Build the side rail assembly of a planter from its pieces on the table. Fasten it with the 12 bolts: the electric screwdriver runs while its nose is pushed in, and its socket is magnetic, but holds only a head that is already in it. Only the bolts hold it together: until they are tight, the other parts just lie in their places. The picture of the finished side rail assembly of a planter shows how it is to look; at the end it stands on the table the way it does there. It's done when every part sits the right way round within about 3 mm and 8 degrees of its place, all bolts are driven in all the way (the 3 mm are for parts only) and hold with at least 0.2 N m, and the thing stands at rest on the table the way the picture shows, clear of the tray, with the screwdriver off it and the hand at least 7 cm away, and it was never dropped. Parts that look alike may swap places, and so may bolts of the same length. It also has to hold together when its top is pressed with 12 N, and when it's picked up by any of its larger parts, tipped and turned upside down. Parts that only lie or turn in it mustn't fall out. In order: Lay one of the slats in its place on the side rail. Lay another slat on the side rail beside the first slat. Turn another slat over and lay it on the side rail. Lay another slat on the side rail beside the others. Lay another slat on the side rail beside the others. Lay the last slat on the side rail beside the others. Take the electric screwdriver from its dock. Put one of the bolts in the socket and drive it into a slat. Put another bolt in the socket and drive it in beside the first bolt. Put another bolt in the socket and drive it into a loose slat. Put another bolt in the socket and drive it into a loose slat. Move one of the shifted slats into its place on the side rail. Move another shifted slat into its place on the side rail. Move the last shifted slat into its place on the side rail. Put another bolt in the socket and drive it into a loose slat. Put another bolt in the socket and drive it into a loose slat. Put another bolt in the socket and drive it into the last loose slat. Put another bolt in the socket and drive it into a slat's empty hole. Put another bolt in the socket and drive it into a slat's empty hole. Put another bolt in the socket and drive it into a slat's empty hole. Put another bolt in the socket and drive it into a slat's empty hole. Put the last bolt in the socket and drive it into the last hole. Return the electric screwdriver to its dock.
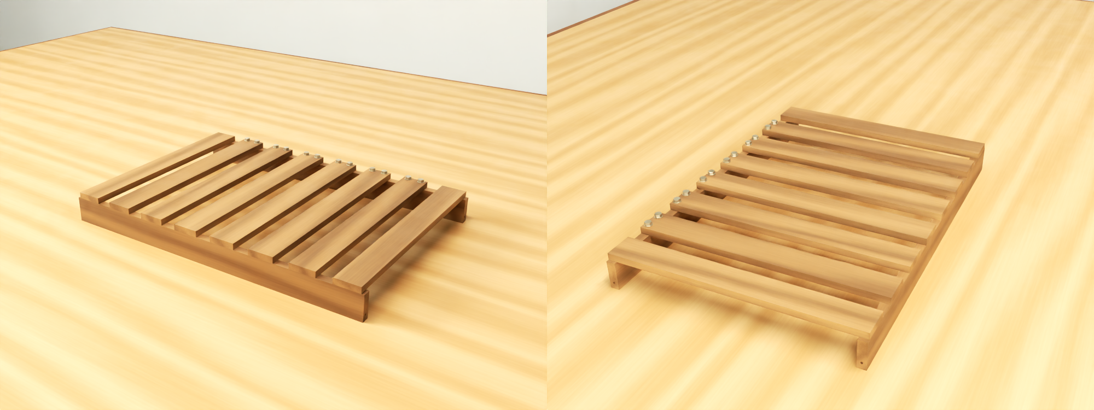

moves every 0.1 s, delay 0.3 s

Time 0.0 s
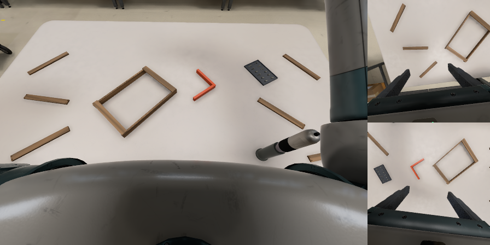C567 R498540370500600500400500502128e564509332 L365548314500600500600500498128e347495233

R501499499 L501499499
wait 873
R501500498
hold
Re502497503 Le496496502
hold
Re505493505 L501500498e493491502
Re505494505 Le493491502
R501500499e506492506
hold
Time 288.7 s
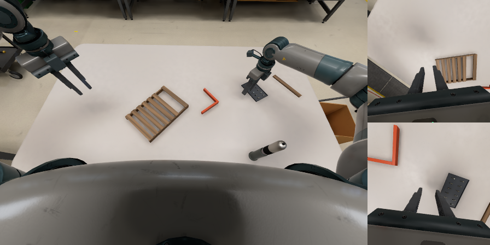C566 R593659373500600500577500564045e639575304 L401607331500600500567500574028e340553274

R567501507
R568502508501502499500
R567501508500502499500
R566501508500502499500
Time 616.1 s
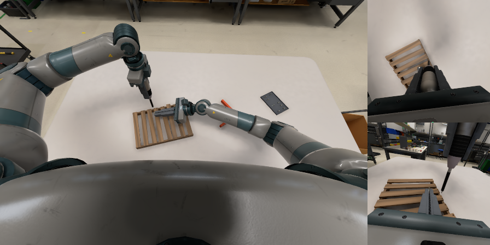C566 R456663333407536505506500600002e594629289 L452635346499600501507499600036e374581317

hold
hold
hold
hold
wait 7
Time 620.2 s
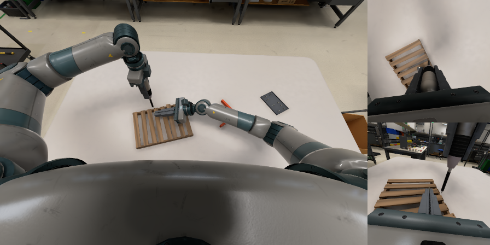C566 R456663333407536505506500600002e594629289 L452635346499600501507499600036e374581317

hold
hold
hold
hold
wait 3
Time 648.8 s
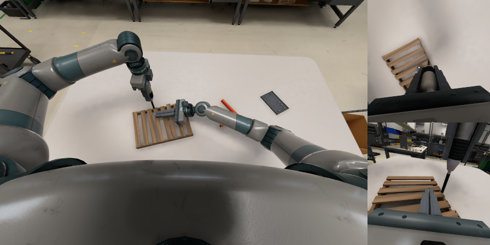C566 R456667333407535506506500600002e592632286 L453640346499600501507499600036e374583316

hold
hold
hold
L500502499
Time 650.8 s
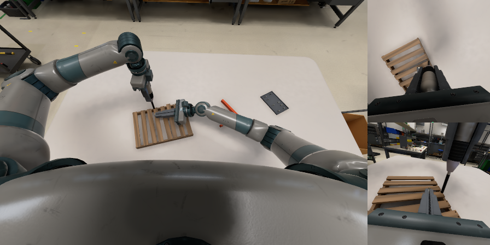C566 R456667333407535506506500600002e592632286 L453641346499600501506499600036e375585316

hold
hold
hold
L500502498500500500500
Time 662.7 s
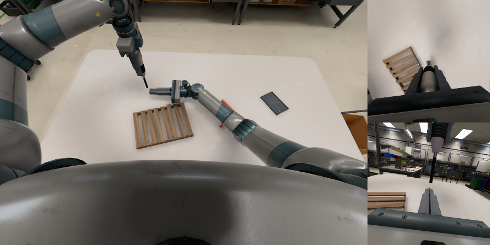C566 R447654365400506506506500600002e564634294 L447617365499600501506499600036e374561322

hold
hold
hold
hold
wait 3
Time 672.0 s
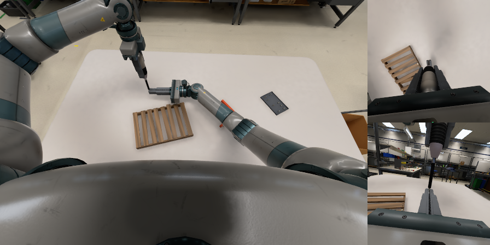C566 R447654365400507506506500600002e564634294 L448621365499600500506500600036e375563323

R501496499500500501507
hold
hold
L501502498
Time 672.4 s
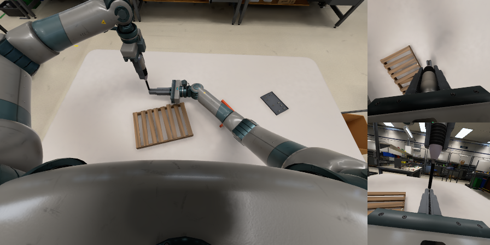C566 R447655365400507506506500600003e564634294 L448623365500600500506500600036e375564322

L501500498
L501498498
L501497498
L501496498
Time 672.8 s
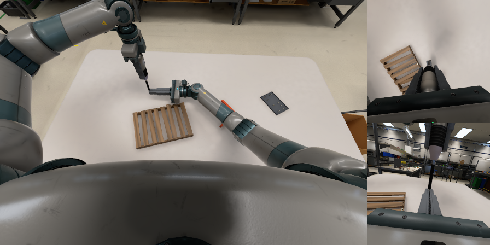C566 R447655365400507506506501600003e564634294 L448623365500600500506500600036e375564322

hold
hold
hold
hold
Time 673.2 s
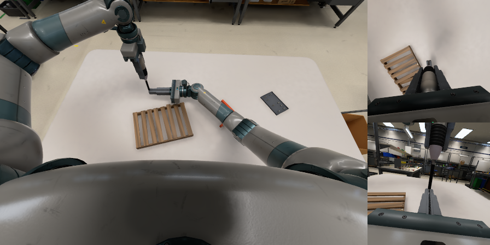C566 R447654365400507506506500600003e564634294 L448622365499600500506500600036e375564323

hold
hold
Le503510501
hold
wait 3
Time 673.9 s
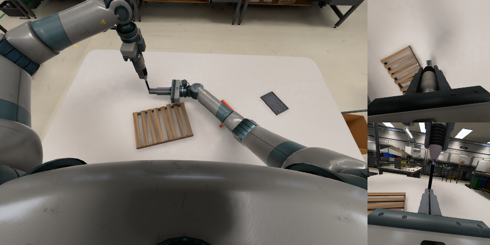C566 R447654365400507506506501600003e564634294 L448622365499600501506499600036e375565322

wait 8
L501499499
hold
hold
hold
hold
hold
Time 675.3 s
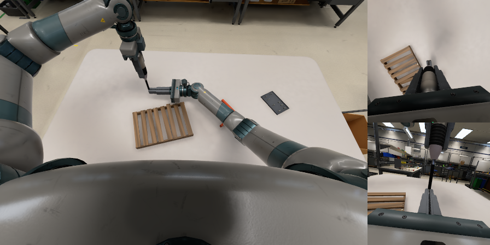C566 R447653365400507506506501600003e564633294 L448621365499600500506500600036e375565323

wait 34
R500498499500500501515
R500498499500500501513
hold
hold
hold
hold
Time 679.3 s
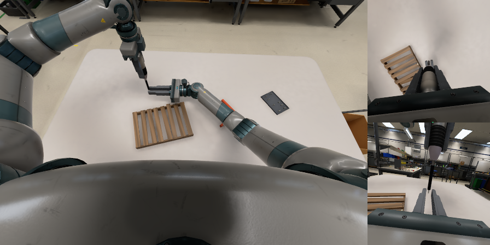C566 R446653365400506506506501600017e564633294 L448621365499600500506500600036e375565323

R502499498
R506498498
R512498497
R522496494
R529495488501500499497
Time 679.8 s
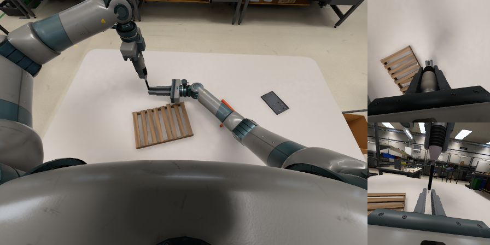C566 R446653365400506506506501600016e564634294 L448621365499600500506500600036e375565323

R529497475500500497500 L499497501
R522499460500500494497 L497496503
R512503447500500492500 L492494507
R504506439500500491497 L488493510
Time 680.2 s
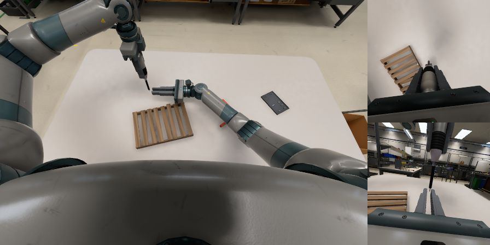C566 R453652363400507506506500600013e569634292 L448621365500600500506500600036e376565322

R499509436500499491500 L484492514
R497511435499499491497 L482492516
R496510435499499491500 L481492516
R496509435499499491500 L483492515
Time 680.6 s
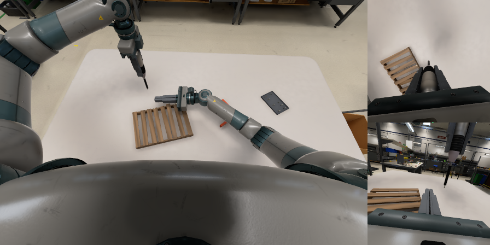C566 R456654345402517507507500600002e586635284 L445620368500600500506500600036e374564322

R495508436499499491500e518496491 L486493511
R495508438499499491500 L490494507
R496511441500500491500
R497514448500500492500
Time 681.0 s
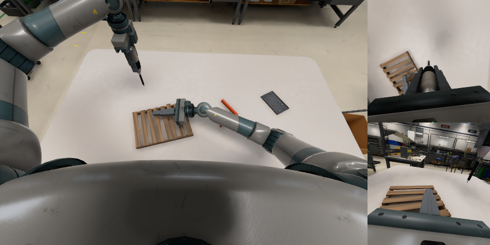C566 R455658325404527506506500600000e595632282 L439618374500600500506500600036e373562321

R499515463
R500513479500500497500
R500509492
R501506498
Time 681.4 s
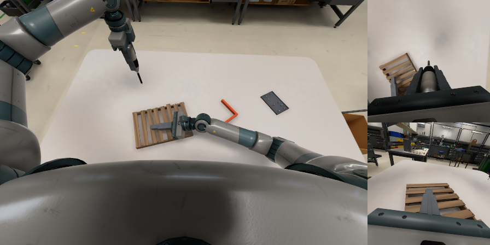C566 R454662309407535506506500600000e595637273 L437618375499600500506500600036e372562321

hold
hold
hold
hold
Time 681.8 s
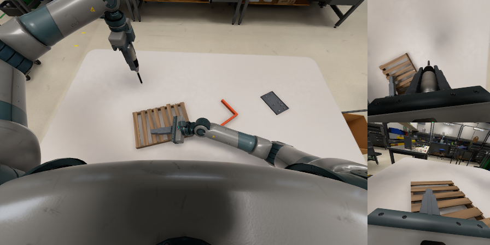C566 R453665307407536506506500600000e595638271 L437618375499600500506500600036e372562321

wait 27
Re502494511
R500499499e507485524
Re509477536
Re510473542
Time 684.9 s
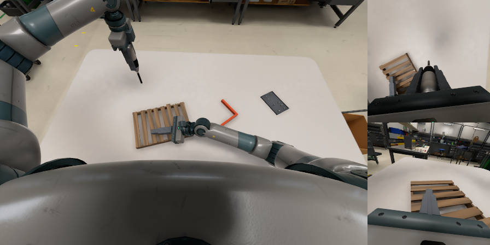C566 R454665307407536506506500600000e595638272 L437618375499600500506500600036e372562321

Re508472541
Re506473539
Re503475536
Re502477532
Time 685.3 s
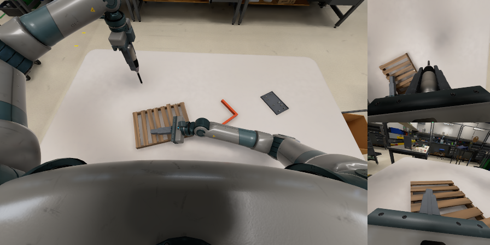C566 R453665307407536506507500600000e597633279 L437618375499600500506500600036e372562321

Re500478529
Re499480526
Re498481524
hold
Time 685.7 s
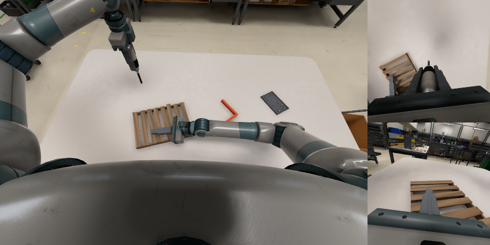C566 R453665307407536506507500600000e599626289 L437618375499600500506500600036e372562321

Re498488516
hold
hold
hold
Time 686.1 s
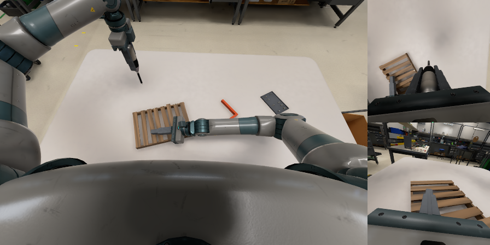C566 R454665307407536506506500600000e599620297 L437618375499600500506500600036e372562321

hold
hold
hold
R501499499
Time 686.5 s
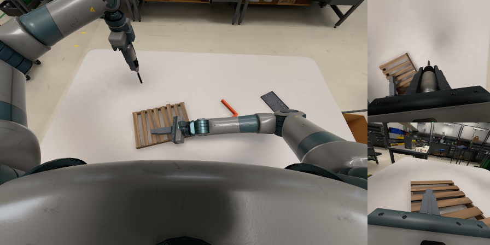C566 R454665307407536506506500600000e599619298 L437618375499600500506500600036e372562321

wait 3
R501500499
R501501499
hold
R500501499
R500501499
hold
R500501498
